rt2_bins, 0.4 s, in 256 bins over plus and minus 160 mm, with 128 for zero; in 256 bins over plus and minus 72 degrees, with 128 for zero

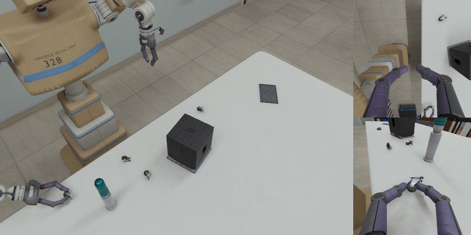R 503 -322 34, 45 77 -46, 87 -49 3, 19, tips 0 -18 145, 0 17 146. L 348 279 313, -1 0 -100, 100 -1 -1, 16, tips 0 17 146, 0 -16 147. Base. Camera 1156 -265 1038, -49 43 -76, 67 74 -2

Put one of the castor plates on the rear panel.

0 110 134 147 98 105 163 247 128 128 128 128 128 128 128 128 128 128 128 128 222 128 128 128 128 128 128 128 128 128
